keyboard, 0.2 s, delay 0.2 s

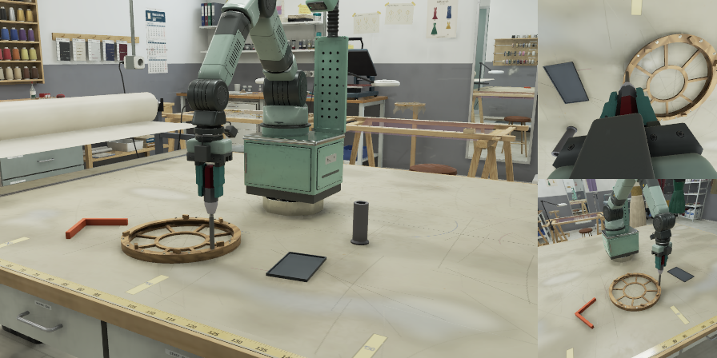R -138 299 1225, 0 100 -1, -94 0 35, 32. Camera 465, 0 22 98, 100 0 0

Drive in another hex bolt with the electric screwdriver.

> x32
